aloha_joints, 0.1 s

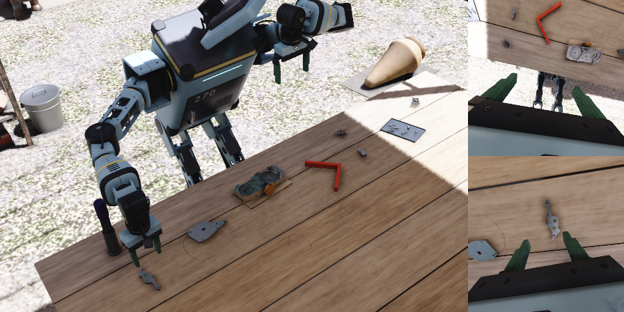R joints 117 58 -90 55 -90 86 -8, 578 -565 86, -1 1 -100, 9 -100 -1, 65. L joints 144 33 -74 106 118 -110 81, 413 131 360, 0 0 -100, 0 -100 0, 110. Torso joints 355. Base. Camera 1667 -882 1288, -67 40 -62, 57 82 -8
[2.507, 0.569, -1.294, 1.849, 2.058, -1.923, 1.419, 1.00, 2.046, 1.014, -1.576, 0.958, -1.562, 1.509, -0.144, 0.59, 0.355, 0.000, 0.000, 0.000]

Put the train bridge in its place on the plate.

[2.506, 0.569, -1.294, 1.849, 2.059, -1.923, 1.418, 1.00, 2.030, 0.967, -1.576, 0.841, -1.564, 1.497, -0.100, 0.59, 0.355, 0.000, 0.000, 0.000]
